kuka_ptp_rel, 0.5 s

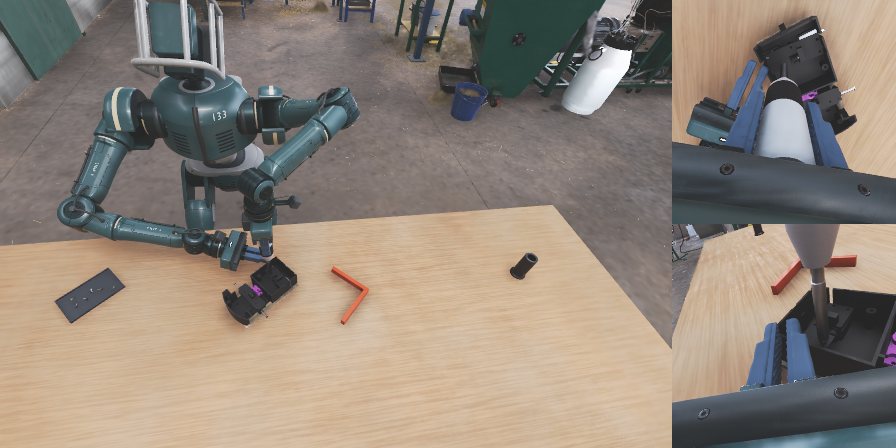R joints 67 20 -97 97 -25 -4 -88, 441 164 67, 24 95 -20, 97 -25 0, 7. L joints 126 33 -123 95 -61 77 139, 480 173 180, 0 0 -100, 100 0 0, 37. Torso joints 283. Base. Camera 1007 234 863, -64 15 -75, 15 99 6

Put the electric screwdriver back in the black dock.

R: GRIP(8.6)
L: GRIP(1.3)
